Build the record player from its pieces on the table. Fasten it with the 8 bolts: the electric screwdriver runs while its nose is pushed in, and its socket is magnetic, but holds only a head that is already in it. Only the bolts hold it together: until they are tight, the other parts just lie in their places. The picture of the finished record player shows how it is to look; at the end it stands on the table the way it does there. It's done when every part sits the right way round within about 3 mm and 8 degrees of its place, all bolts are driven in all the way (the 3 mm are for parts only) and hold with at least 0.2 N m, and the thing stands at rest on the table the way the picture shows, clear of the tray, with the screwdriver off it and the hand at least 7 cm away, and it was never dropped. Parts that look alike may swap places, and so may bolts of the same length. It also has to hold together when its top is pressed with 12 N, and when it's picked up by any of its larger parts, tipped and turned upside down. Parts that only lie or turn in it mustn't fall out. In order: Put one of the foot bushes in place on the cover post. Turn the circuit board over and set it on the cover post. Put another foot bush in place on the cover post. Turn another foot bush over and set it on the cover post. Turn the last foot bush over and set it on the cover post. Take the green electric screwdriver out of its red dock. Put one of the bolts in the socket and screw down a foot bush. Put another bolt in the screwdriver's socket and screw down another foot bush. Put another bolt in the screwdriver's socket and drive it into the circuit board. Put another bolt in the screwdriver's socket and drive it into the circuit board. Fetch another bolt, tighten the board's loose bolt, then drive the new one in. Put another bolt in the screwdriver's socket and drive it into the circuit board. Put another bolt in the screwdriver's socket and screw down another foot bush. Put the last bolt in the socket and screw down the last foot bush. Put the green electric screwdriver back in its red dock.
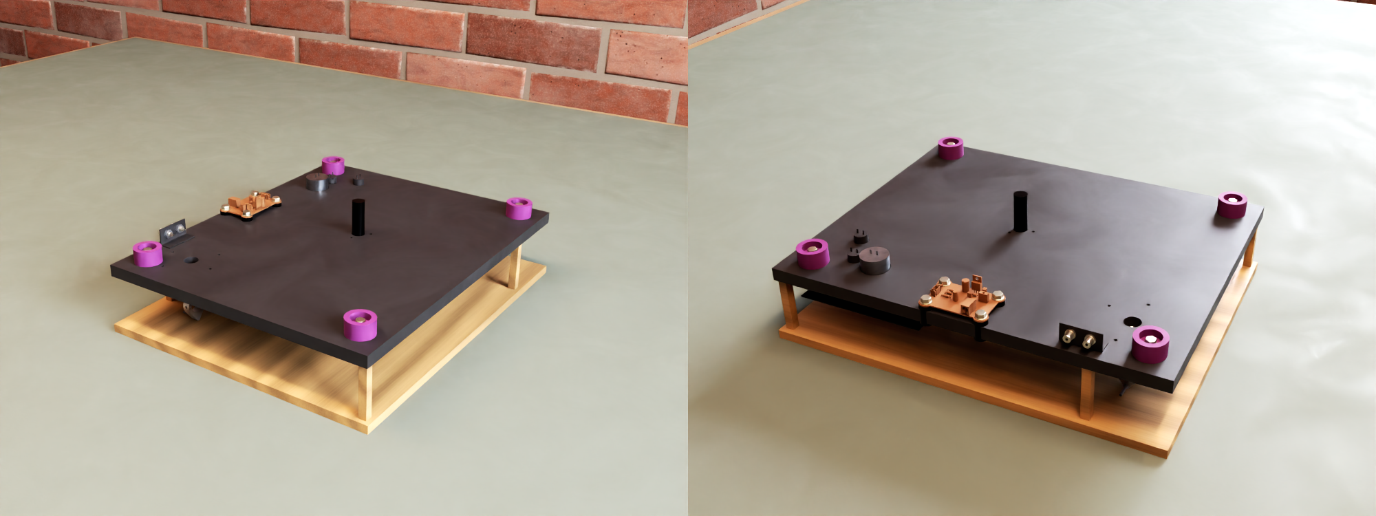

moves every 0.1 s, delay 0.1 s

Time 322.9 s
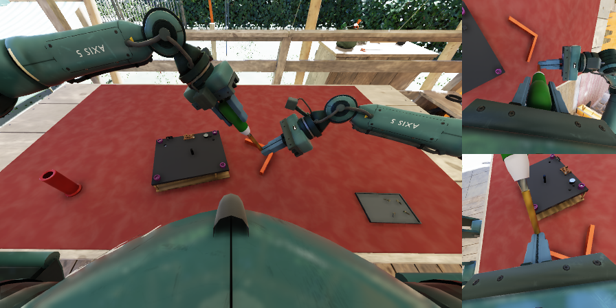C550 R525592328428569500501501600002e621545279 L505563329558582500577446465034e404527302 E500550

hold
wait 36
R499500500500500501514
R499500500500500501507
hold
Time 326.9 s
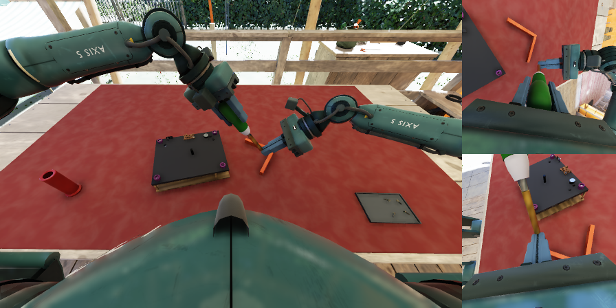C550 R525592328428569500501500600008e621546279 L505563329558581500576446464034e403528302 E500550

hold
hold
R505498499
R513495499499501499500 L499499501
R520494498495505498500 L495494501
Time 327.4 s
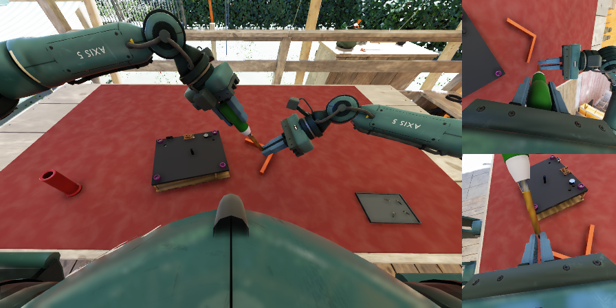C550 R527591328428569500502501600008e622545277 L505563329558581500576445464034e403528302 E500550

R524495497490510497500 L490488501500500501500
R527497494483517495500 L482485507500500503500
R530499491478524493500 L475488515500500507500
R532500490476527492500 L467493523500500511500
